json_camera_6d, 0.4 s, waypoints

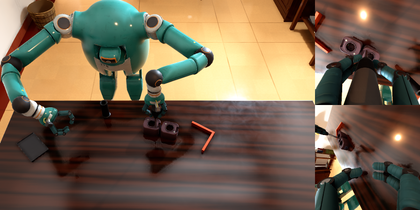R -405 101 1241, 70 43 57, -58 81 10, 20, tips 0 -19 130, 12 18 131, -12 18 131. L -12 43 1260, 1 65 76, -99 13 -10, 23, tips 0 19 144, 12 -20 146, -12 -23 147. Base. Camera 1935, 1 -64 -77
{"right": {"position": [-0.405, 0.101, 1.241], "rotation": [0.417, 0.403, -0.815, -0.584, 0.806, 0.100], "gripper": 0.020, "thumb": [0.000, -0.019, 0.130], "index": [0.012, 0.018, 0.131], "middle": [-0.012, 0.018, 0.131]}, "left": {"position": [-0.012, 0.043, 1.260], "rotation": [0.166, 0.750, -0.640, -0.986, 0.130, -0.103], "gripper": 0.023, "thumb": [0.000, 0.019, 0.144], "index": [0.012, -0.020, 0.146], "middle": [-0.012, -0.023, 0.147]}, "base": [0.000, 0.000, 0.000]}

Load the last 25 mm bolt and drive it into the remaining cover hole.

{"right": {"position": [-0.404, 0.102, 1.239], "rotation": [0.418, 0.404, -0.814, -0.585, 0.805, 0.099], "gripper": 0.020, "thumb": [0.000, -0.019, 0.130], "index": [0.012, 0.018, 0.130], "middle": [-0.012, 0.018, 0.130]}, "left": {"position": [-0.010, 0.055, 1.277], "rotation": [0.165, 0.757, -0.632, -0.986, 0.129, -0.103], "gripper": 0.010, "thumb": [0.000, 0.002, 0.137], "index": [0.012, -0.004, 0.141], "middle": [-0.012, -0.007, 0.142]}, "base": [-0.001, 0.001, 0.000]}
